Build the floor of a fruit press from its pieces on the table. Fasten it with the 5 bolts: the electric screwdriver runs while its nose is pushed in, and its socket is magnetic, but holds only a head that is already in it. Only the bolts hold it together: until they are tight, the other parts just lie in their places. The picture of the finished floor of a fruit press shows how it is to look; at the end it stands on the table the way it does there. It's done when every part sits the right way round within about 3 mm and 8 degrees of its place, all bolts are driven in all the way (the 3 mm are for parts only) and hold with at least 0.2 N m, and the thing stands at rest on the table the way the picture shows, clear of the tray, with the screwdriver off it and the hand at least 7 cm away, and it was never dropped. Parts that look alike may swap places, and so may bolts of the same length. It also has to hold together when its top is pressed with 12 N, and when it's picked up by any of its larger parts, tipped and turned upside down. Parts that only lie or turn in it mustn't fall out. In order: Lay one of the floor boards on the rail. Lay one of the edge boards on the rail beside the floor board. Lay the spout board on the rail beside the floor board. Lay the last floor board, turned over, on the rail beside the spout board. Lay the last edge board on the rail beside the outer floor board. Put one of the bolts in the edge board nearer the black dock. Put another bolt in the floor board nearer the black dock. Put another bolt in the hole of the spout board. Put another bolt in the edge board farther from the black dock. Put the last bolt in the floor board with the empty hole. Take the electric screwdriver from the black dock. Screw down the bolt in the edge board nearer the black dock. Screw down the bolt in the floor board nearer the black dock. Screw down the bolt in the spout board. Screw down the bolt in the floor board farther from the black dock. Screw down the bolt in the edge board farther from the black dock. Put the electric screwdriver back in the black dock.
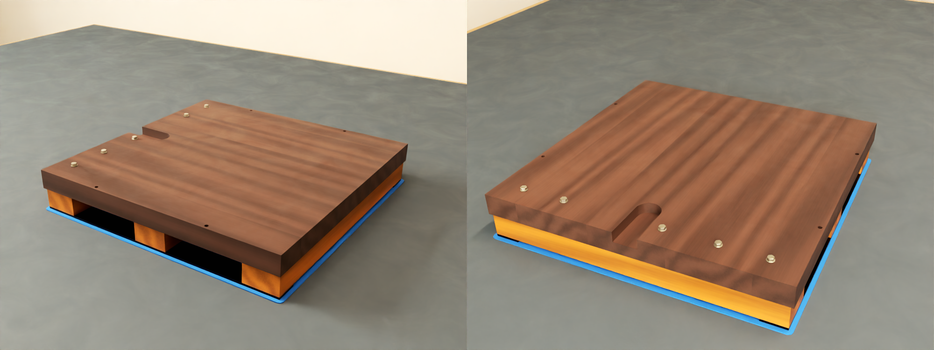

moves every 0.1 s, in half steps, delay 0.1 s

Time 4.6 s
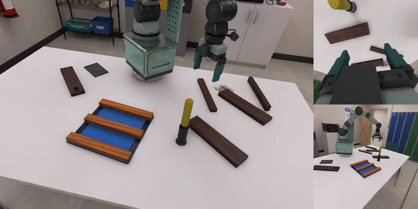C540 R554601417500600500444500583094e517505480

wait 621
R502504496
R506514494
R512528485500498500500
R520544476500494500500
R528560469500480500500
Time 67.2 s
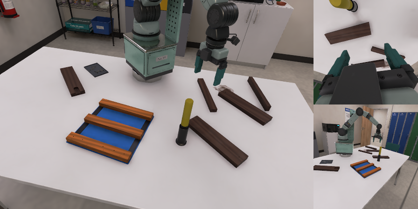C540 R557607414500600500442500582094e519509475

R534570463500460500500
R531568462500444500500
R527562467499432498500
R525558468499426498500
R524554471500422500500
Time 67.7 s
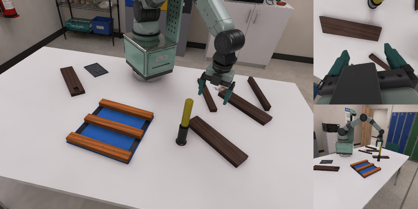C540 R565625405500600500408500540094e523526462

R523550472500424500500
R524550471499424498500
R523548472499424498500
R521548473500426500500
R520544476498434501500
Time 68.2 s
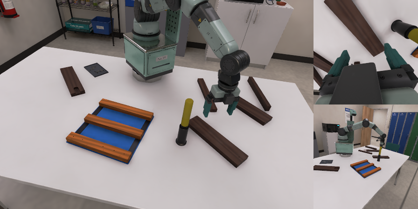C540 R571639397500600501405500469094e525543453

R516534481497446499500
R513524487499460498500
R508516490500476500500
R506508494500488500500
hold
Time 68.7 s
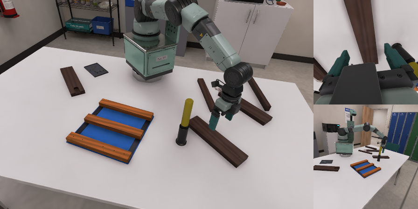C540 R574645394500600500421500439094e526552450

hold
R500500500500500500500
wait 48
R500504500
R500512500
R498526501500500500496
R498546501
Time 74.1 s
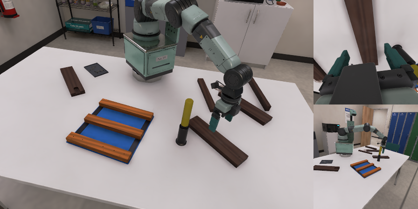C540 R574648394500600500421500439094e527554450

R501560502500500500493
R501566502
R500566500500500500496
R500556500
R499544503
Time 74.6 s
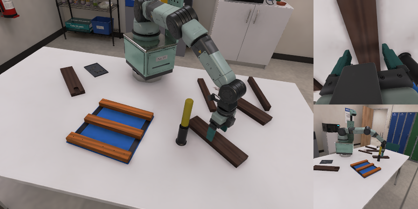C540 R574665394500600500421500439083e529566448

R500528500
R500518500
hold
R500500500499500498503
R500500500500500500478
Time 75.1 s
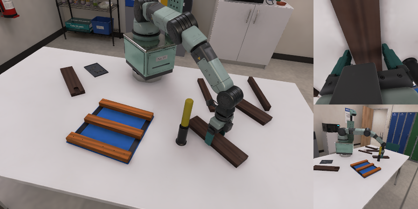C540 R574669394500600500421500439084e529569448

hold
hold
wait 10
R500500500500500500500
hold
hold
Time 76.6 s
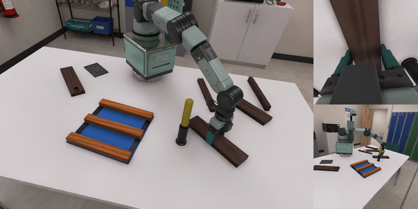C540 R574669394500600500421500439073e529569448

hold
hold
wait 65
R500492500
R500482500
R502460499
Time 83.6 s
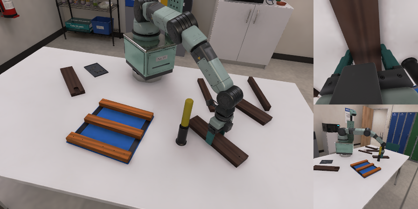C540 R574668394500600500421500439073e529567448

R500438500
R491428515
R478430537500498500500
R463452558500496500500
R451478577500494500500
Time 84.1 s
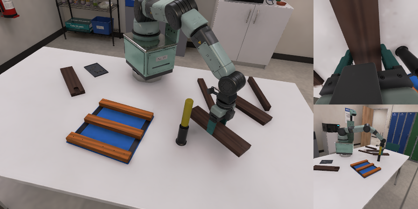C540 R571652399500600499421500438073e524546451

R444494588500494500500
R445496590503494501500
R444496588503494501500
R439496587501494502500
R430498581
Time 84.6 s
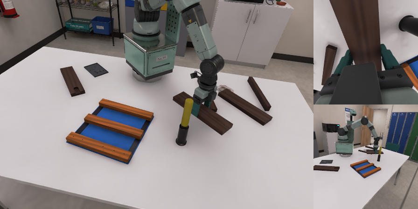C540 R556650423500600499425500434073e516526458

R418500574
R408502557502504499500
R400500540502506499500
R394500523501508502500
R396500510501512502500
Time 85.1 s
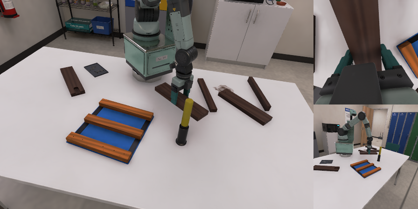C540 R531651439501600499424500435073e506517463

R390500500501516502500
R390500493500518500500
R391498487500522500500
R397494481501524502500
R394494473501530502500
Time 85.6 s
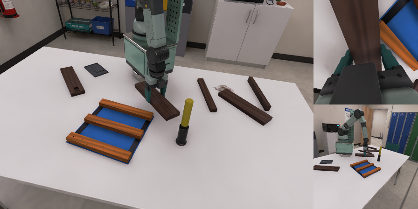C540 R501651438500600500414500450073e486515463

R397496467500534500500e414510506
R401498462500538500500
R402498455498544501500
R403498454498546501500
R402496452500548500500
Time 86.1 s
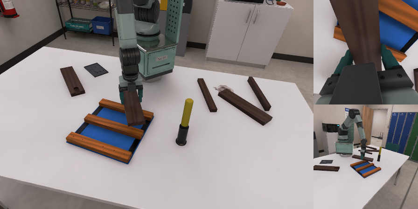C540 R474650427500600500401500484073e466519464

R405500453500546500500
R408502453498544501500
R416508458500540500500
R432516466500532500500
R452530475498522501500
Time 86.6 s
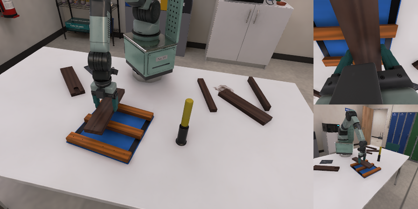C540 R449652415500600501403500525073e454528462

R472540485498512501500
R484538493
R496528498500502500500
R499514498
R500504500
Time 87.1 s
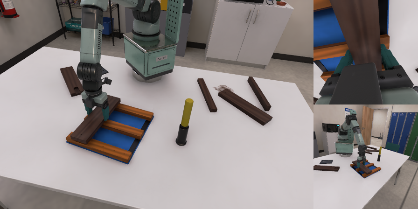C540 R443661412500600500406500533073e452536459

hold
hold
hold
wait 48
R500502500498500501500
R500504500
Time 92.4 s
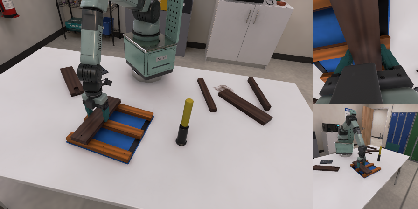C540 R443661412500600500406500533073e452536458

R500506500
R500504500
R500502500
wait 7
R500502500500500500514
R500502500500500500511
hold
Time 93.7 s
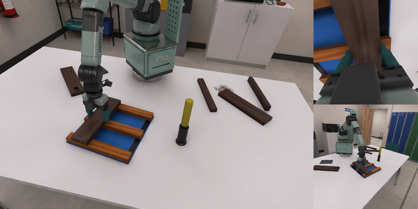C540 R443662412500600500406500533075e452537458

hold
hold
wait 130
R500494500
R500484500500500500503
R507470503500496500500
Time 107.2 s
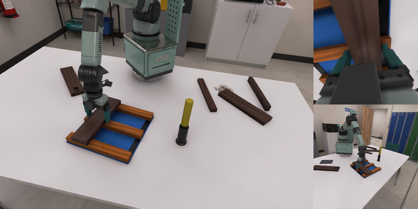C540 R443662412500600500406500533084e452536459

R513454506500490500497
R529456513500478500500
R549472522500462500491
R569484533500448500500
R583492540500438500497
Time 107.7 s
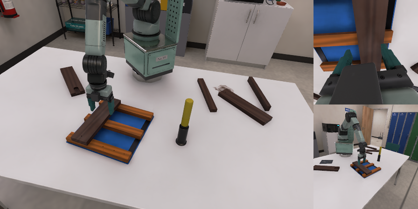C540 R452652416500600499401500511078e457525463

R590494543500434500500
R594494546500430500497
R594494543500430500500
R596494542502430499497
R593494541503432501500
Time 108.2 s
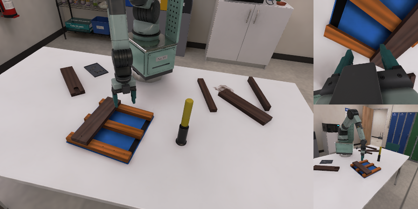C540 R477650428500600499414499449069e468518464

R598496545500430500497
R597496546500430500500
R594494546500432500497
R593494544500432500500
R591498545502430499497e552496501
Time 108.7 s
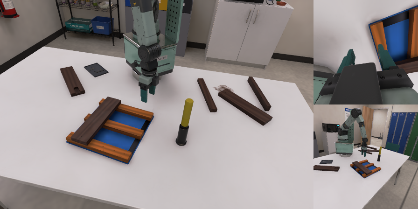C540 R503649441500600499465499406063e486514464

R591498545502430499500
R595496545500430500500
R596494542500432500500
R600492544500430500496
R598492545500430500500
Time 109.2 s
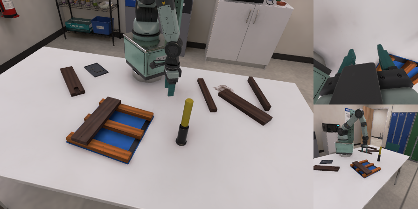C540 R529648453500600500531500405056e502514465

R595496545500432500500
R597498544500430500500
R595496540500430500500
R592496542502430499500
R592496542502430499500
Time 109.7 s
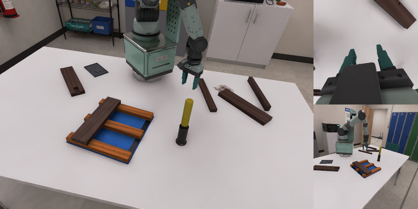C540 R555646465500600499583500444056e515519464

R586496541500436500500
R580496538500442500500
R568496531500450500500
R551496522499462498500
R535498516501472497500
